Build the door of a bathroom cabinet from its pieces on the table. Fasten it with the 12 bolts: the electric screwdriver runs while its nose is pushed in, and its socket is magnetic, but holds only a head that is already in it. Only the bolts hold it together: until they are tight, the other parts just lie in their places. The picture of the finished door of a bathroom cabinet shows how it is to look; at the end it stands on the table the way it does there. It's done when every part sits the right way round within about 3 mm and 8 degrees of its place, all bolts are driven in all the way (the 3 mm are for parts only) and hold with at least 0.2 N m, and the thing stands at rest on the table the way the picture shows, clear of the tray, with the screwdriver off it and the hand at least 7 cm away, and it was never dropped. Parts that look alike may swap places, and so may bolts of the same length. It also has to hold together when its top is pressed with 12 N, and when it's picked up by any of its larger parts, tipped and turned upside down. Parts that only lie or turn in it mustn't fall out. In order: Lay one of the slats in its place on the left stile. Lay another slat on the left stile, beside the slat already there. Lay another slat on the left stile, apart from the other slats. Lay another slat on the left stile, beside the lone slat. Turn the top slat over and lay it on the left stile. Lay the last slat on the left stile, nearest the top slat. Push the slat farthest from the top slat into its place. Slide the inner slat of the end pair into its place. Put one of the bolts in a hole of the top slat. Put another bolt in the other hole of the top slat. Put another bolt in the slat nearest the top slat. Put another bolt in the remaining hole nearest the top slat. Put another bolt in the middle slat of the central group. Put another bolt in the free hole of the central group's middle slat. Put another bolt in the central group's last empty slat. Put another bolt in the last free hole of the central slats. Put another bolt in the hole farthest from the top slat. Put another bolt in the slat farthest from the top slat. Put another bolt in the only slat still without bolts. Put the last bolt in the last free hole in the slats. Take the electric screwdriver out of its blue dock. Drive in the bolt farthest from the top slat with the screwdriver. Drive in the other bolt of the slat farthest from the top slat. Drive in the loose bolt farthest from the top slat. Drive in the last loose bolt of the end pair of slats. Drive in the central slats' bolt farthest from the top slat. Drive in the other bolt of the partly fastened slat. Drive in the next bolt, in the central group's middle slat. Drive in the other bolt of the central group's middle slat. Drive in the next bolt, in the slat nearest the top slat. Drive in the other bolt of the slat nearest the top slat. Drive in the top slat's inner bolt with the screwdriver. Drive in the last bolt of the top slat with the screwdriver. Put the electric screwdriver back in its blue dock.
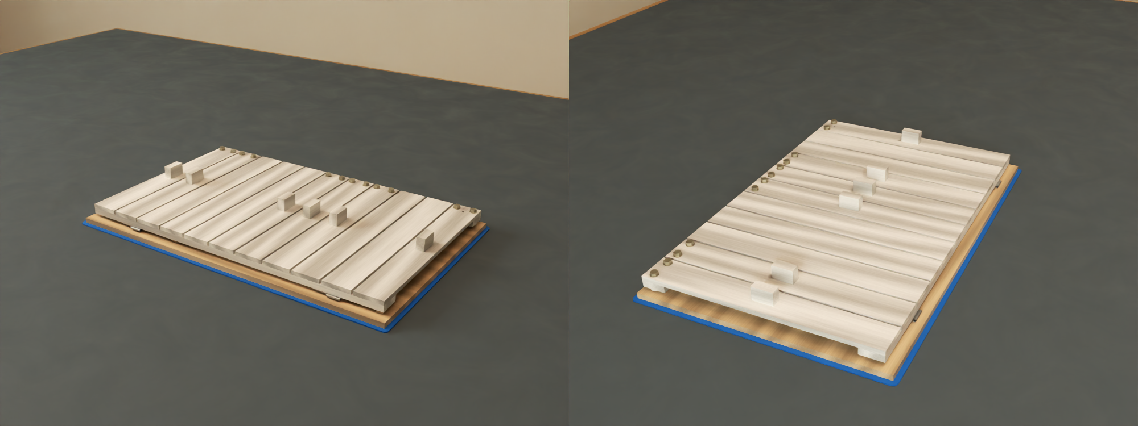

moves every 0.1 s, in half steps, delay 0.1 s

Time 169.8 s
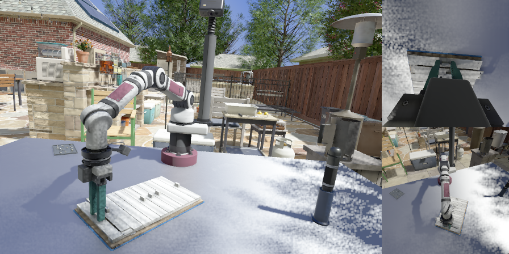C513 R451595386499600499427500568027

R506480517500500500503
R509482525
R511488530503498501500
R511494530
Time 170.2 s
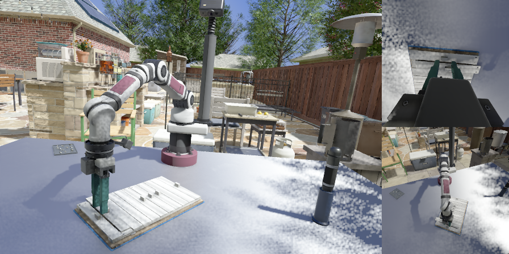C513 R452591389499600498427500568030

R509498525
R505500515503500501500
hold
hold
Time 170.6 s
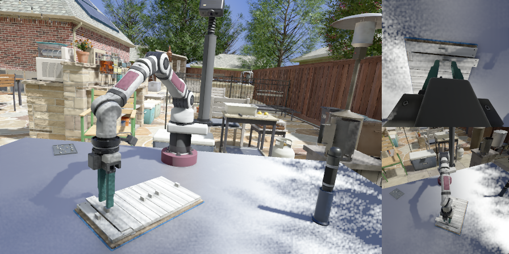C513 R454590393498600499426499568030

R500500500
hold
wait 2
R500504500
R500506500
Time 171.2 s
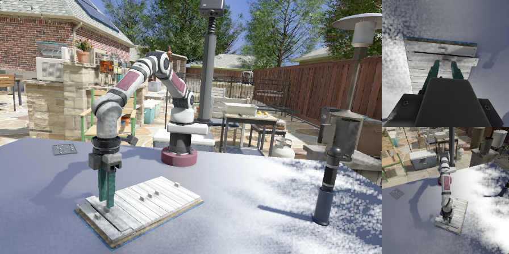C513 R454590394498600500426498568030

R500512500
R500516500499500498500
R500520500
R500518500
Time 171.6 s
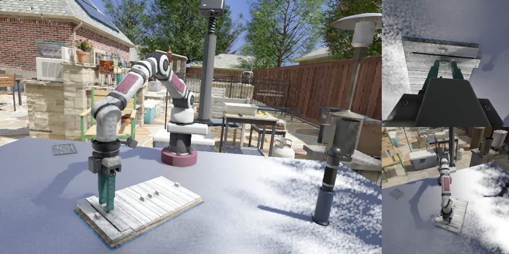C513 R454593394499600500426499568030

R500514500
R500510500
hold
hold
